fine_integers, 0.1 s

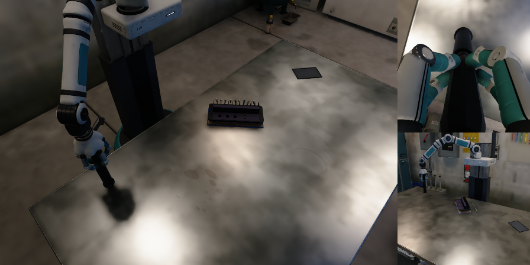R 461 -521 161, 0 0 -100, 91 -42 0, 27, tips 0 -21 144, 18 -8 143, 14 16 144, -10 20 145, -21 -6 144. Base. Camera 1126 -647 973, -46 46 -76, 71 70 -1
46092,-52131,16061,-26455,-16932,-11,2720,0,-2090,14367,1774,-794,14342,1386,1648,14394,-1046,1976,14450,-2117,-567,14433,0,0,0

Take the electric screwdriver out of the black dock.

46119,-52127,16256,-26437,-16922,-30,1250,0,327,12685,-1396,534,11763,-824,-1056,11729,848,-1346,11533,1383,450,11521,-5,11,1
